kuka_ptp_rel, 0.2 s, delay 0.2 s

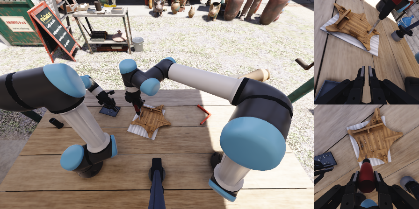R joints 49 16 86 102 90 84, 353 123 248, 0 0 -100, -57 -82 0, 34. L joints -22 12 119 85 65 61, 423 310 101, -45 -64 -62, -86 13 49, 8. Camera -87 -1 855, 59 0 -81, -1 -100 0

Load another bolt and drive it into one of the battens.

R: GRIP(0.0)
L: PTP_REL {A1 -0.29, A2 -1.73, A3 1.13, A4 4.22, A5 2.36, A6 8.09}
L: GRIP(9.0)
